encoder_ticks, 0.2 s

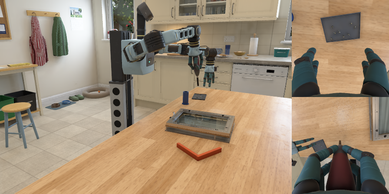R joints 112 49 -93 111 -72 84 -5, 447 -126 272, 12 21 -97, -36 -90 -24, 7, tips 19 -12 129, 19 12 129, -19 11 128, -19 -12 129. L joints 84 37 -86 89 85 -90 -48, 520 152 117, 1 0 -100, 17 98 0, 112, tips 19 66 131, 19 -66 131, -19 -66 131, -19 66 131. Torso joints 636. Base. Camera 554 -1516 485, -29 92 -28, 96 30 -1
3326,2605,990,3313,1226,3002,1993,7,19,-12,129,19,12,129,-19,11,128,-19,-12,129,3004,2464,1066,3060,3011,1027,1503,112,19,66,131,19,-66,131,-19,-66,131,-19,66,131,636,0,0,2048

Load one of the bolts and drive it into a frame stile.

3329,2622,993,3326,1228,3003,1990,0,18,-2,125,22,-8,118,-16,-7,119,-16,7,119,3007,2459,1066,3068,3010,1023,1515,112,19,66,131,19,-66,131,-19,-66,131,-19,66,131,636,-8,-26,2088
